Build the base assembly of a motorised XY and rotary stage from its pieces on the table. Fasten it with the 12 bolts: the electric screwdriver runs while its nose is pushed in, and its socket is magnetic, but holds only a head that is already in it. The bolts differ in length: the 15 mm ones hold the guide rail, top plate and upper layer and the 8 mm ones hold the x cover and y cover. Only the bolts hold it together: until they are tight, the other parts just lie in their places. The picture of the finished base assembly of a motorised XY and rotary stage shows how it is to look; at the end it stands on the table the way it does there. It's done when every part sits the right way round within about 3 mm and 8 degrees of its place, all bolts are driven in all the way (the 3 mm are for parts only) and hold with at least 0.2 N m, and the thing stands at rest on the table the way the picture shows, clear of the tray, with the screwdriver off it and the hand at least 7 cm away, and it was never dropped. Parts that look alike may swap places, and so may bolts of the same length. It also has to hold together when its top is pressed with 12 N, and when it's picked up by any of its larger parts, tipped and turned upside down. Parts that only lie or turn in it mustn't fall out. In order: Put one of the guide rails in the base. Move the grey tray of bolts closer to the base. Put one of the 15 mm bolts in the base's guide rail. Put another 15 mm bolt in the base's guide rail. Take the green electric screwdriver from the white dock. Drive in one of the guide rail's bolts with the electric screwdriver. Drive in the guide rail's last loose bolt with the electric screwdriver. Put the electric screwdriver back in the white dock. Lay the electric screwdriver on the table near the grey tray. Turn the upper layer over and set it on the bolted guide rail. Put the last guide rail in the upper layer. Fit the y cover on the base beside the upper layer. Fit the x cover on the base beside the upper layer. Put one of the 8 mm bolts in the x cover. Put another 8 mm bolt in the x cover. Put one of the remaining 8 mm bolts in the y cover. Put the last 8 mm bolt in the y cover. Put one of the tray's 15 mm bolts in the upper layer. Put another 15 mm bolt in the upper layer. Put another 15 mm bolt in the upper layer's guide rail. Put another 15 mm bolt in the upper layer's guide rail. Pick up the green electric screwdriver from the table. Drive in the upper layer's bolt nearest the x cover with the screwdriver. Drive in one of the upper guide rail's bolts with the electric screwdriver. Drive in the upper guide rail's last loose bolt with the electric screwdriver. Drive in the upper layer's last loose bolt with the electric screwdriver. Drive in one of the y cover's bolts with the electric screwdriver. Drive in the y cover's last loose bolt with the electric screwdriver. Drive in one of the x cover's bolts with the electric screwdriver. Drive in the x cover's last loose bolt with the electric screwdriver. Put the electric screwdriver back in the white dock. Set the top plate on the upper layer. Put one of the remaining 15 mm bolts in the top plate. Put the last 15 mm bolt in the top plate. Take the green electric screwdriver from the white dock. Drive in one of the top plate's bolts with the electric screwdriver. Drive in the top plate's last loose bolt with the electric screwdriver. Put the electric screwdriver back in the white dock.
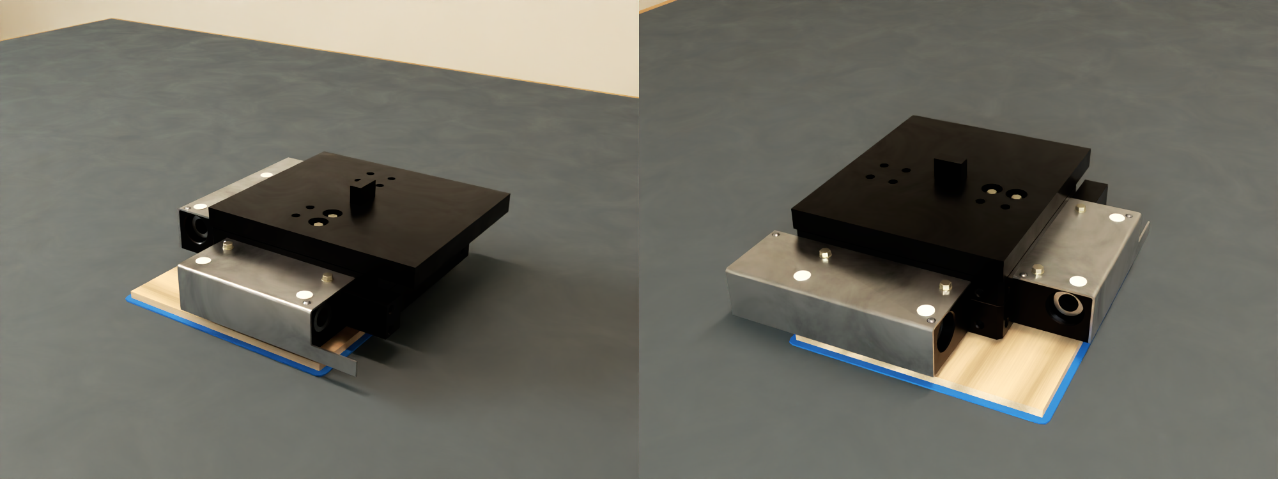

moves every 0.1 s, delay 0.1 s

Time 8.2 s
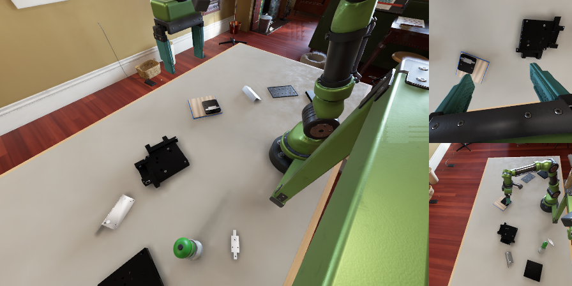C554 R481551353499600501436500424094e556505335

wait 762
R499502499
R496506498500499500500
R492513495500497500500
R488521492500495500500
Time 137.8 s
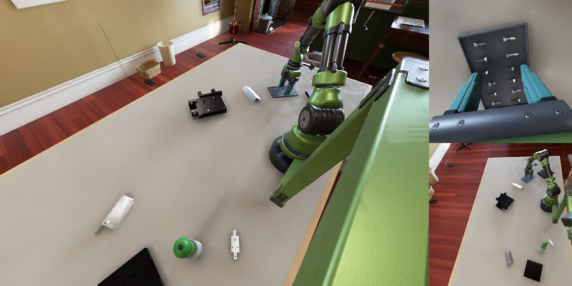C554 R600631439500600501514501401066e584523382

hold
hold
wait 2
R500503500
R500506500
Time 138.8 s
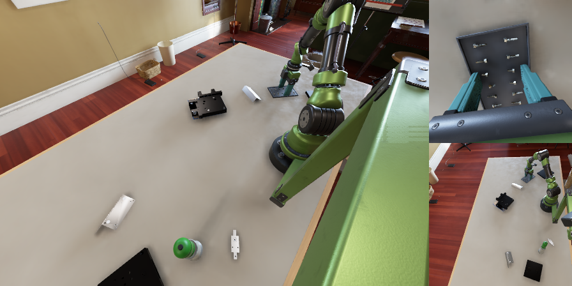C554 R600633439500600501514501401066e585524383

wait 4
R500502500500500500528
hold
hold
hold
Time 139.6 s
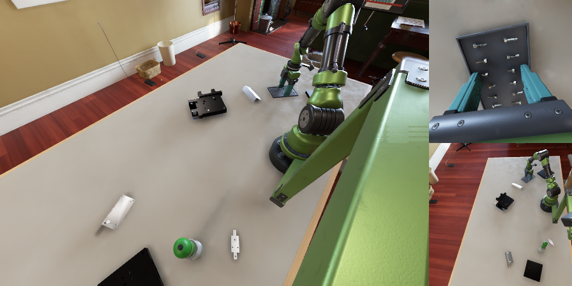C554 R600633439500600500514500401066e585524383

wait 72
R500501500
hold
R500500500e495499500
R500498500
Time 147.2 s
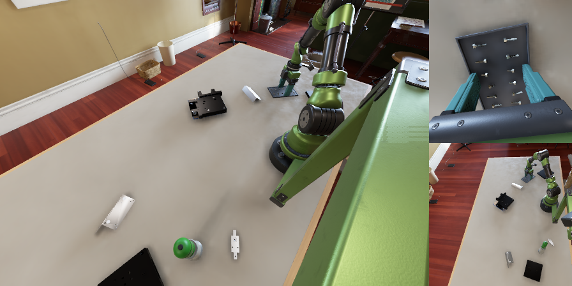C554 R600633439500600500514500401072e585524383

R500497500
R500495500
R500492500
R499489501
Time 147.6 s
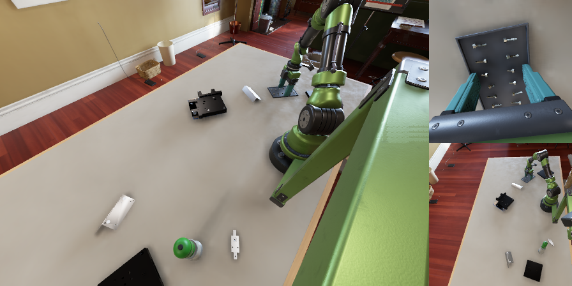C554 R600633439500600500514500401072e584524383

R498487500
R496485497
R493483495
R489482492
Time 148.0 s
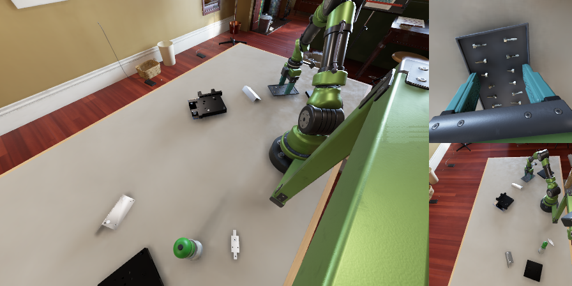C554 R599629438500600501514501401072e583521380

R484482489500501500500
R480482487
R476482484500501500500
R473483481500502500500
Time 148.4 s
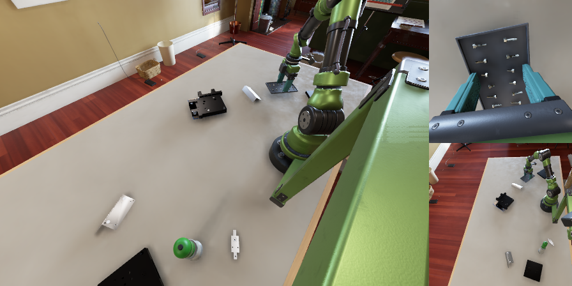C554 R593622434500600501513501401072e580516374

R470486478
R468488476500501501500
R466491475500502501500
R465492475
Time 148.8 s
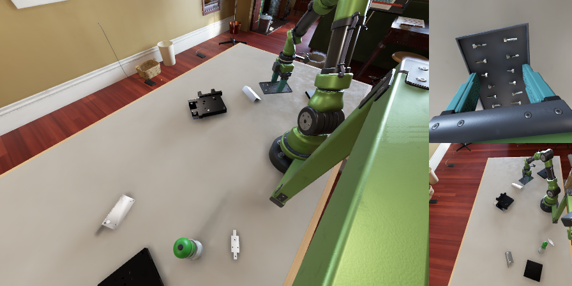C554 R580616424500600501511501401072e575510363

R465493476500501500500
R465494476499502500500
R466496475
R466496475500501501500
